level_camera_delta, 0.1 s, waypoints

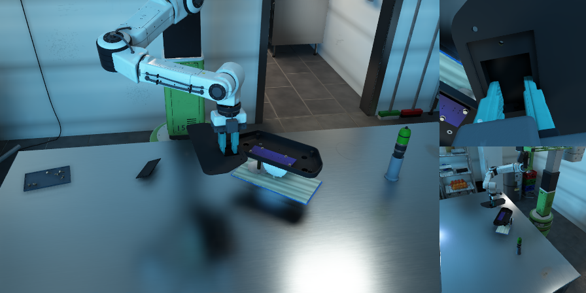R 28 662 995, 1 100 -4, -97 0 -25, 27. Base. Camera 844, 0 55 84, 100 0 0

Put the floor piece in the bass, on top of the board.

R590500544505457501513 B500500500
